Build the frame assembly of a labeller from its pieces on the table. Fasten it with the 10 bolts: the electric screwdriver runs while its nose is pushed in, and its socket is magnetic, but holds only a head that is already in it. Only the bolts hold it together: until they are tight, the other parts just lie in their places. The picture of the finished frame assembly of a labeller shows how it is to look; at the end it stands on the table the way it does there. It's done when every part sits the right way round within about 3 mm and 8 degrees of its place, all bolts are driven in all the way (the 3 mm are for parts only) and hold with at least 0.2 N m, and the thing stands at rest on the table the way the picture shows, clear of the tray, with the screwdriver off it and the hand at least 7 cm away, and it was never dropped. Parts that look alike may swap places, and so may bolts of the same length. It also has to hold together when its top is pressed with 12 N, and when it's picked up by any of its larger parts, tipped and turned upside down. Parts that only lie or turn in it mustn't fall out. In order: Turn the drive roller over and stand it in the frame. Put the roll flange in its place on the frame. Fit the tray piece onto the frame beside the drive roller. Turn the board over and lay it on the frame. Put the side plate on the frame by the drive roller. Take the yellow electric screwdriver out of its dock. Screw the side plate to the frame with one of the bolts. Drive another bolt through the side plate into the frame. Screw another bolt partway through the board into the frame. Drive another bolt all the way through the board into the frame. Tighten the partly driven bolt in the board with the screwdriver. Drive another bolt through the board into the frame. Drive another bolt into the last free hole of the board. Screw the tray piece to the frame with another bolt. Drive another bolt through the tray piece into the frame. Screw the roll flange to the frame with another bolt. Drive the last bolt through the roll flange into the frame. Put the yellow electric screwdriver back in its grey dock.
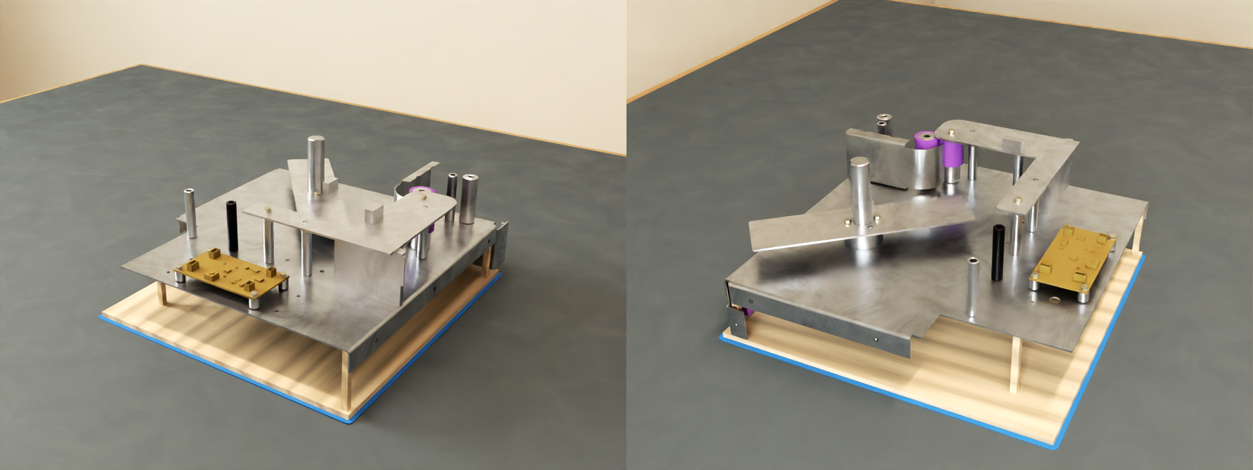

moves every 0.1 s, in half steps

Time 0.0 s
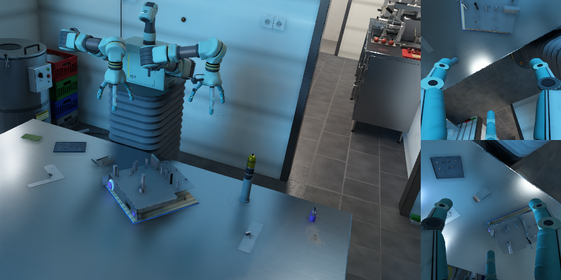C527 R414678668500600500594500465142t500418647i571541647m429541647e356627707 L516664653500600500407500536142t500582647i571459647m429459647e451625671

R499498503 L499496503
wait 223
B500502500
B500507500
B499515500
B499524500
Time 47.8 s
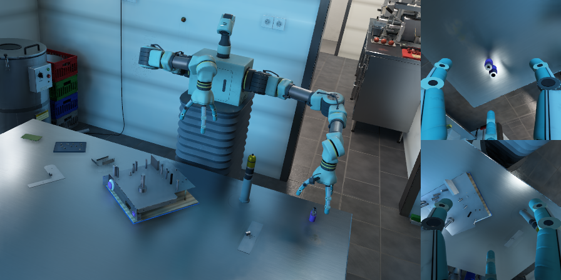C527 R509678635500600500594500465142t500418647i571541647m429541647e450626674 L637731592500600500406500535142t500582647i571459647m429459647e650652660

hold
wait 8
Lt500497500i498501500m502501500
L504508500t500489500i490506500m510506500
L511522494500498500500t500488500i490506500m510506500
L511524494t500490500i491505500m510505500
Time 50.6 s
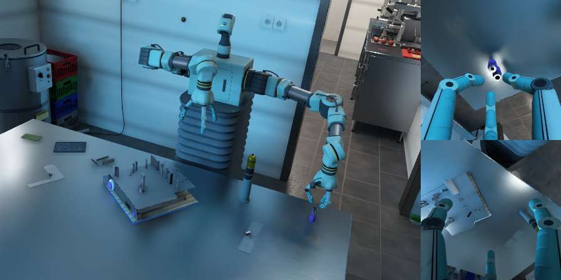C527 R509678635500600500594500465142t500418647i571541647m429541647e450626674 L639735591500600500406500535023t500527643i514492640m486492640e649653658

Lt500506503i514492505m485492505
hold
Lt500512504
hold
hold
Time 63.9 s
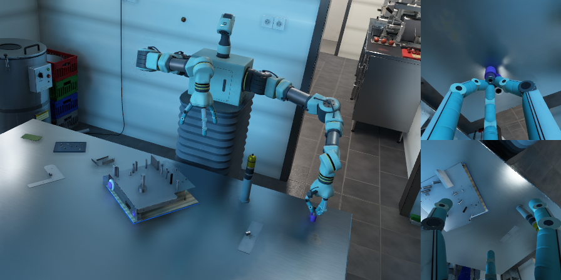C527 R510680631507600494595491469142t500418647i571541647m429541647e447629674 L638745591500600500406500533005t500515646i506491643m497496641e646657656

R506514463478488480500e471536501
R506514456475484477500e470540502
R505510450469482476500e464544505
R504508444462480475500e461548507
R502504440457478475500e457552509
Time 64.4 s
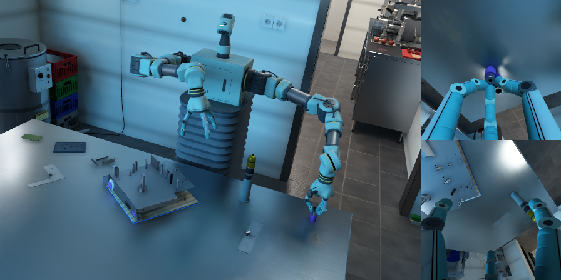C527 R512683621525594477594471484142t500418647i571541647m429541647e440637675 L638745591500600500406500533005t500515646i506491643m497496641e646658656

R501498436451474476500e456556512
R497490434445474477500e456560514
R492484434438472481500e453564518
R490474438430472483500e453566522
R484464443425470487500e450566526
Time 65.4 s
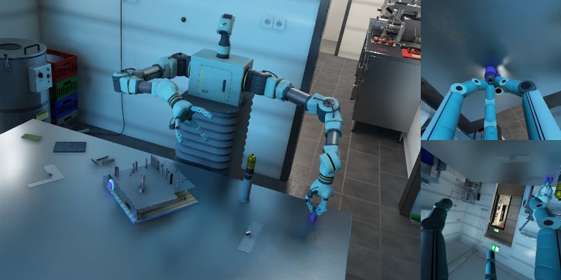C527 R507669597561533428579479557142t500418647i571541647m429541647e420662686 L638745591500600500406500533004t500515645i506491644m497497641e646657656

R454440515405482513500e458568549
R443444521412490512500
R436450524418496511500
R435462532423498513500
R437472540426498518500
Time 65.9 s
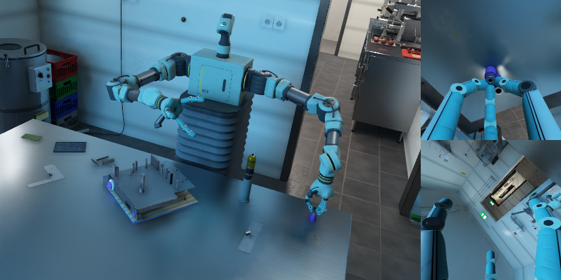C527 R496657600566492425574527562142t500418647i571541647m429541647e411676696 L638745591500600500406500533004t500515645i506491644m497497641e646657655

R443482550431496523500
R449494558433496526500e473538552
R457506565437494531500e478540552
R466520570442494532500
R472530571447492537500
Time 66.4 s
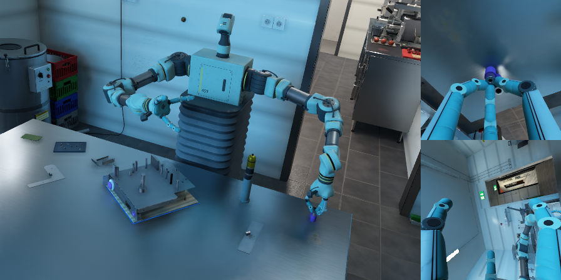C527 R485656612572472436563566541142t500418647i571541647m429541647e405684708 L638745591500600500406500533004t500515645i506491644m497497641e646657655

R477540573452490537500e483532550
R479548572455490539500
R482556568460490539500e486528546
R482558566464490539500e488524542
R485562562469488536500
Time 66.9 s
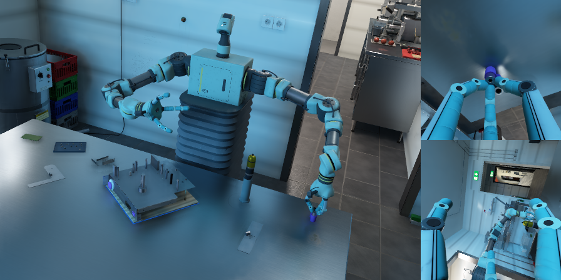C527 R481666627583475450538591518142t500418647i571541647m429541647e401690719 L638745591500600500406500533004t500515645i506491644m497497641e646657655

R486562559476488535500e490516537 Li495514494
R485560553479488534500
R485558549483490532500e493512531
R487554543484490529500
R488550538488490524500e498510522
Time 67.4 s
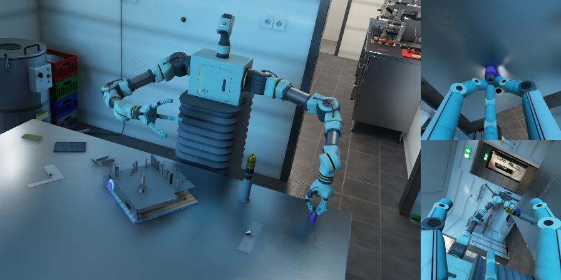C527 R479679637590488459516598507142t500418647i571541647m429541647e399693727 L638745591500600500406500533004t500515646i506491643m497497641e646657655

R490542532491492521500
R490534528493494517500e498506514
R491526523494496514500
R495518516497496511500 Li495513495
hold
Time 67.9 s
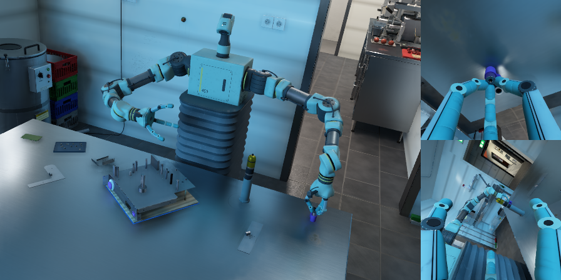C527 R477688643593499464501600500142t500418647i571541647m429541647e398693731 L638745591500600500406500533004t500515646i506491644m497497641e646657655

R498502505
hold
hold
Li495514494
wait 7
Rt500502500i499499500m501499500
Rt500510500i491495500m509495500 L500498504m502505498
R499496503t500512500i490494500m510494500 L500496504t500487494
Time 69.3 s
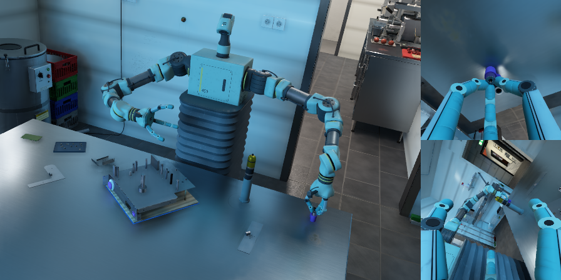C527 R477688644594500465500600500141t500422647i568539647m432539647e398693731 L638745591500600500406500533004t500515646i506491644m497497641e646657655

Rt500510500i491495500m509495500 L500490504i495514495
R499496503497500499500t500507499i491495499m509495499 L500484504
Rt500506500i491495500m509495500 L499472503
Rt500505500i490495500m510495500 L498460501
R500498504500500500500t500506500i490494500m510494500 L498448501
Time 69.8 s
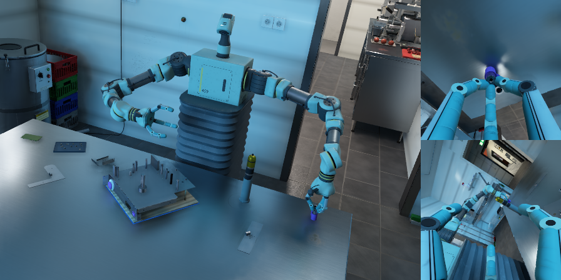C527 R477688644594499465500600499108t500435647i553530647m447530647e398693731 L638742591500600500406500533004t500516646i506492644m497498641e647656656

Rt500507500i490494500m510494500 L499440503
Rt500508500i490494500m510494500 L499426503
Rt500508500i490494500m510494500 L499410503
Rt500508500i490494500m510494500 L499390503
Rt500508500i496497500m504498500 L499376503
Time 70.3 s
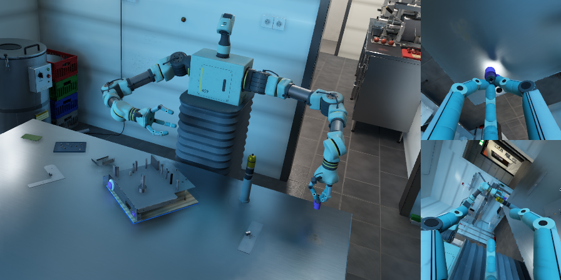C527 R477688644594500465500600500081t500446647i539523647m461523647e398693731 L638729591500600500406500533004t500516646i506492644m497498641e650651659

Rt500508500i496498500m504498500 L500368504i496513495
Rt500512500 L499366503
Rt500504499i491495498m508495498 L497364504
Rt500514497i480488493m520488493 L496364502m502503498
Rt500520494i473484489m527484489 L489372506503498501500t500486493
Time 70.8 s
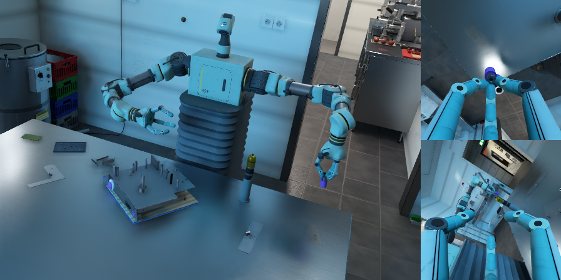C527 R477688644594500465500600500060t500458646i531518646m469518646e398693731 L639702591500600500406500533004t500516646i506492644m497498641e650642661

Rt500501501i507504502m494504502 L482384509503496505500
L457412518507490512500
L428444526511484521500
R499496503 L403474535515480528500
L388494541517478532500
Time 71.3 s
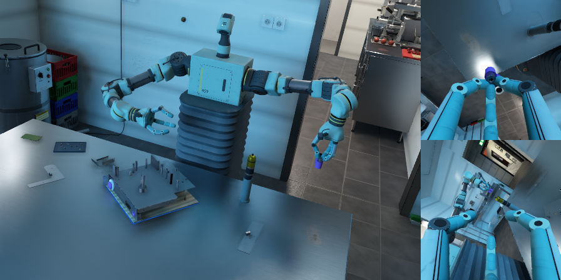C527 R477688644594500465500600500061t500461647i533519647m467519647e398693731 L628683595490599504404489525004t500516646i506492644m497498641e648636661

L381502544519476535500
L377504546520474534500
L377504546521474536500m501503499
L379504545523474535500
L378504544523476535500
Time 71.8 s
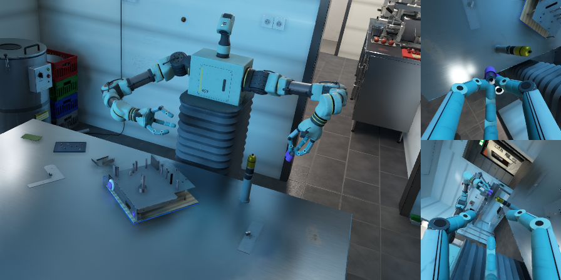C527 R477688644594500465500600500062t500461647i534519647m467520647e398693731 L602684604464592514407463504004t500516646i506492644m497498641e649641660

L377506544526476536500
L377506544528478535500m501503498
L377508544529478534500
L376506543529478534500
L376508543529478534500
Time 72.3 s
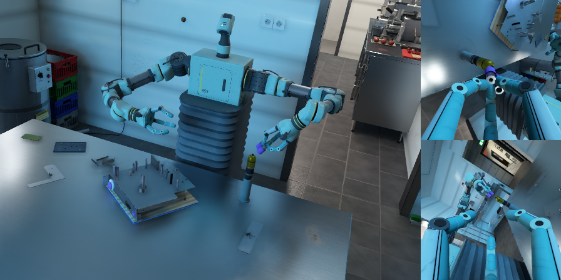C527 R477688644594500465500600500062t500461647i534519647m467520647e398693731 L578685612443579523418445483004t500516646i506492644m497498641e648647658

R499498503 L375506545531480533500m501503499
L376508547533482532500e482522478
L376508547533482532500
L377508544535482532500
L377508544535484532500
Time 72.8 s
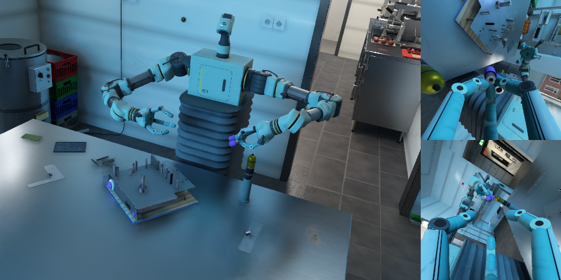C527 R477688644594500465500600500062t500461647i534519647m467520647e398693731 L549687622422555530437435457003t500516646i506493644m497498641e645652654

L376508543536486531500
L376510543536488531500
L376510543536488531500e447546455
L377512544536490531500
L377512544538492530500
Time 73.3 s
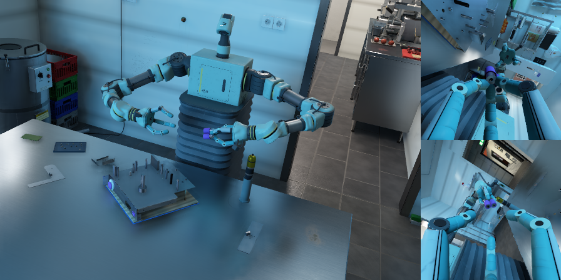C527 R477688644594500465500600500062t500461647i534519647m467520647e398694731 L523688631411528535456438435003t500516646i506493644m497498641e636660646

L378510544537494528500t500485492
L384508541535494529500
L403506535528494524500
L430506526523496517500
L459502517m500503499
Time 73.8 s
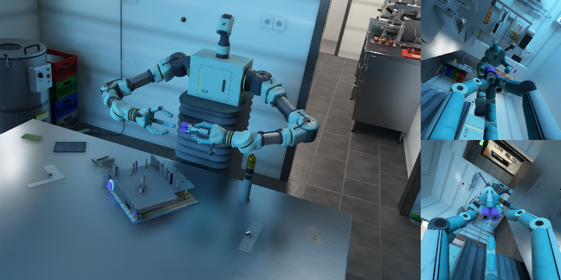C527 R476688644594499465500600500062t500461647i534519647m467520647e398694731 L500690639407503535468448420003t500516646i506493644m497498641e622676639

L482500509507498505500
hold
L499498503
hold
hold
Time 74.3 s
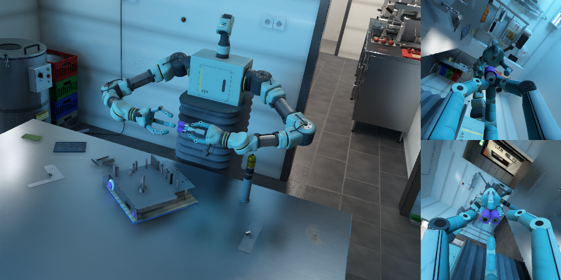C527 R477688644594499465500600500062t500461647i534519647m467520647e398694731 L498690639406500535470450419003t500516646i506493644m497498641e620679639

hold
hold
hold
Li497512495
hold
hold
hold
Li497512496
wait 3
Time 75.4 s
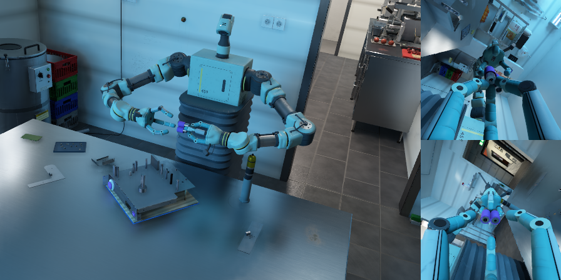C527 R477688644594499465500600500062t500461647i534519647m467520647e398694731 L498690639406500535470450419003t500516646i506493644m497498641e620679639

hold
hold
hold
hold
hold
Lm500504499
hold
hold
hold
hold
hold
hold
hold
hold
Lt500485492
hold
hold
hold
hold
Li497511496
hold
hold
hold
hold
hold
hold
Lm499504499
hold
hold
Li498511497
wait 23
Lt500484491
hold
hold
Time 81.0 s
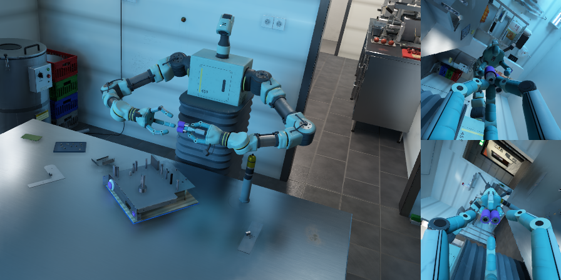C527 R477688644594499465500600500062t500461647i534519647m467520647e398694731 L498690639406500535470450419003t500515646i506492644m497498641e620679639

hold
R508498503503504496500
R517500502507508492500
R529502499511510487500
R537500497512512485500
R539500493510510485500
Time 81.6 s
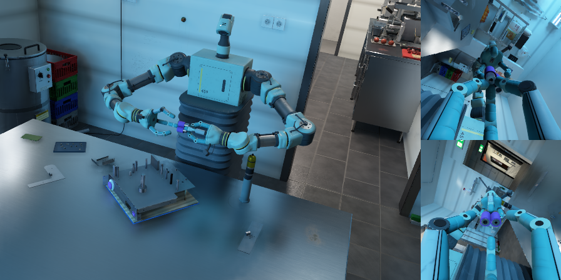C527 R480689643592496460507600505062t500461647i534519647m467520647e399696732 L498690639406500535470450419003t500515646i506492644m497498641e620679639

R538498491
R533496490
R527496491
R517496493
hold
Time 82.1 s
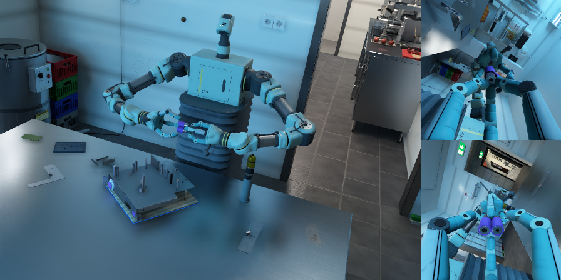C527 R487688641590493458511599507062t500461647i534519647m467520647e401699729 L498690639406500535470450419003t500515646i506492644m497498641e620679639

hold
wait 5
Rt500503500i497499500m502498500
Rt500505500i495498500m504497500
Rt500505500i495497500m504497500
Rt500505500i495497500m505497500
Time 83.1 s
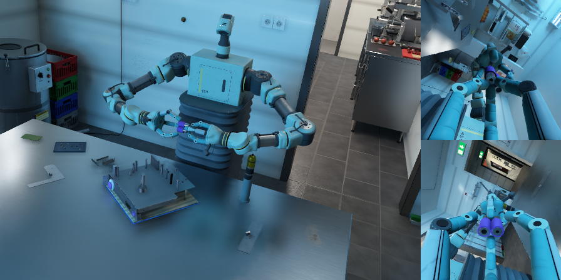C527 R487688641590493458511599507054t500465647i530518647m470517647e402699728 L498690639406500535470450419003t500515646i506492644m497498641e620679639

Rt500502500i499499500m502499500
Rt500505499i494497498m506497498
Rt500510497i487493496m513493496
Rt500515495i481489492m519489492
Ri486492495m514492495
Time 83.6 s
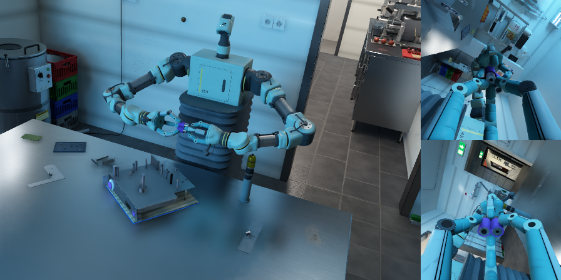C527 R487688641590493458511599507034t500474645i521512644m479512644e402699728 L498690639406500535470450419003t500515646i506492644m497498641e620679639

Rt500509497i489494495m511494495 Li497511496
Rt500509497i488494495m514493494
hold
hold
Rt500507497i488495494m514493493
hold
Ri488496494
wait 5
Ri487497494
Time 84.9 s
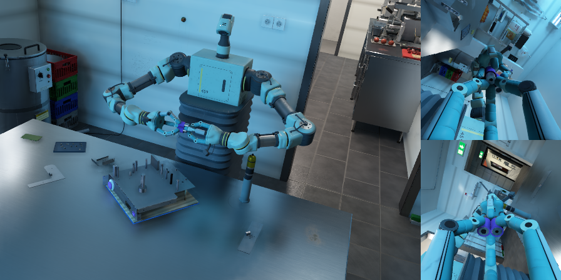C527 R487688641590493458511599507023t500480643i516509643m482510644e402699728 L498690639406500535470450419003t500515646i506492644m497498641e620679639

Lt500491496i498505498m499503500
Lt500499500i500501500m500501500
Lt500501500i501500500m499499500
Rm515493492 Lt500502499i503499500m497499500
Lt500503499i504499500m496498500
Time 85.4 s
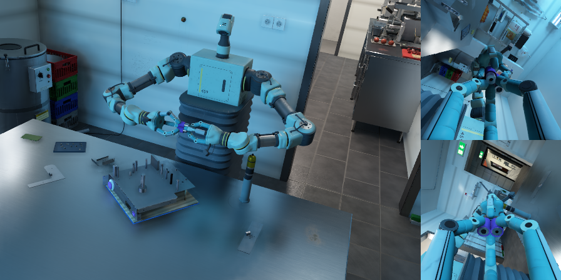C527 R487688641590493458511599507023t500480643i516509643m482510644e401698728 L498690639406500535470450419006t500518646i507491644m497497641e620679639

Lt500507500i510496501m489494502
Lt500518500i521491502m476487505
Lt500519500i521492502m469484504
Lt500510500i515494501m478489503
Ri487497494 Li507498501m492496502
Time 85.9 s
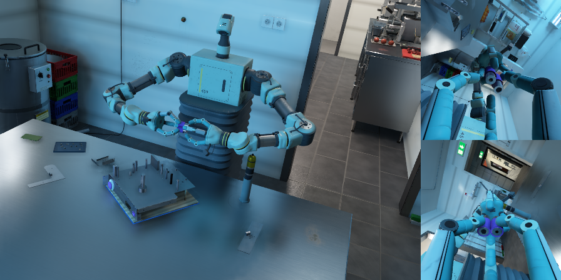C527 R487688641590493458511599507023t500480643i516509643m482510644e402699728 L498690639406500535470450419055t500537646i528483646m469482645e620679639

hold
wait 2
Lm501500500
L503498501
Rm516494492 L509498500
Ri487498494 L516498496
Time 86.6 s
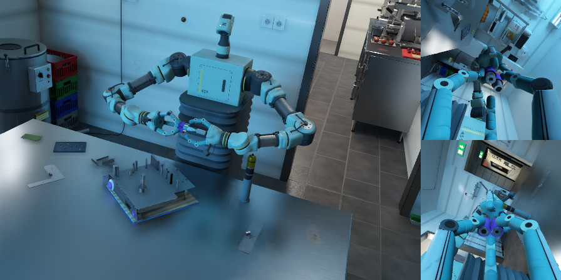C527 R487688641590493458511599507023t500480643i516509643m482510644e402698728 L498690639406500535470450419056t500536646i531482647m469482647e620679639

L526496493
Rt500506498 L533496490
L539496489
Ri486497494 L541498488
L541498488
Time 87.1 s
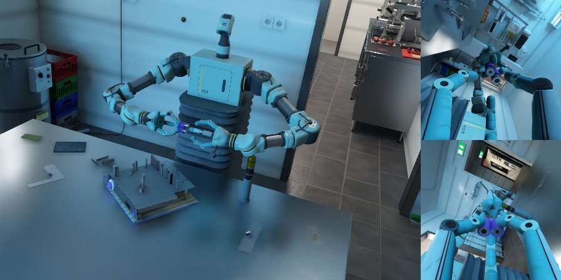C527 R487688641590493458511599507023t500480644i516510643m482510644e402698728 L505690637406500535470450418056t500536646i531482647m469482647e625678642

Ri486498494 L536498488e518488509
L529498491
L520498494
L511498499
hold
